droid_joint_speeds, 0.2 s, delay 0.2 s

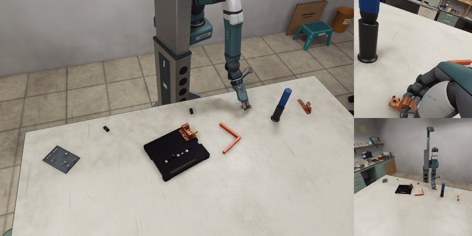R joints 96 51 115 -27 35, 37 -553 22, 33 -20 -92, -54 -84 -1, 10, tips 15 34 124, 24 59 125, 6 59 125. Torso joints 636. Base. Camera -812 -1145 1047, 36 54 -76, 84 -55 0

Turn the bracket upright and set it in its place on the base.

[0.00, 0.00, 0.00, 0.00, 0.00, 1.00, 0.000, -0.026, 0.009, 0.003, 0.012, 0.000, 0.004, 0.009, 0.003, 0.000, 0.000, 0.000, 0.00]
